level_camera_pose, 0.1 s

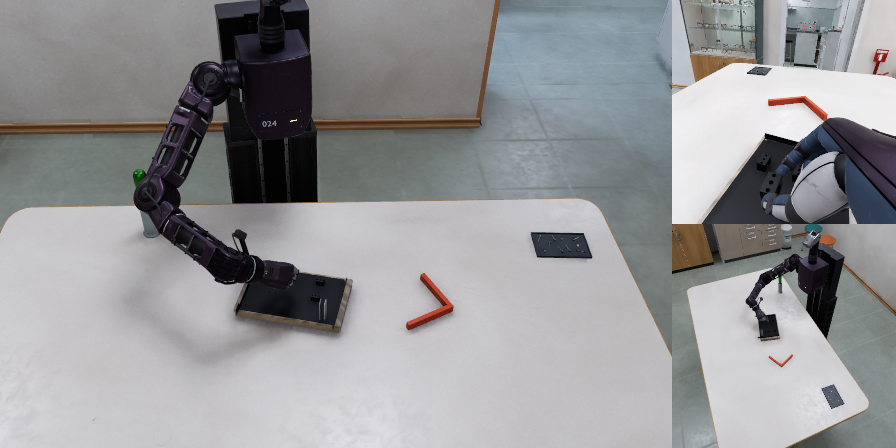R -109 1229 1208, 18 79 58, 98 -8 -20, 8, tips 12 25 104, 13 54 105, 6 37 56, -8 35 50, -18 34 45. Base. Camera 1328, 0 66 75, 100 -1 0
R473807552518579558598492480008t500500500i500500500m500500500r500500500l500500500 B500500500

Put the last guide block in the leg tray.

R463811552515572568598499479000t501505499i501495499
